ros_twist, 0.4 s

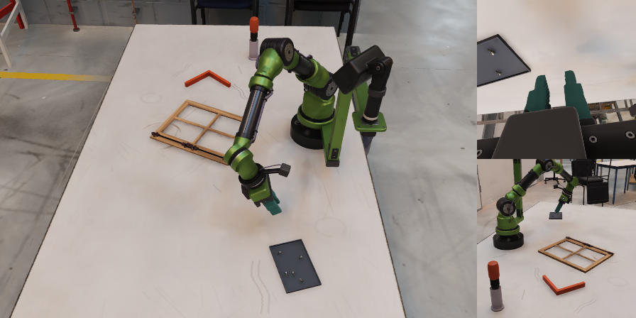R 154 418 90, -45 -6 -89, 12 -99 0, 22. Camera 219 1229 1043, 3 -72 -69, -100 -4 -1

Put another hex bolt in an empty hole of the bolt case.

twist: {linear: {x: -0.125, y: 0.167, z: -0.041}, angular: {x: 0.13, y: -0.35, z: 1.03}}
gripper: {position: 0.022}
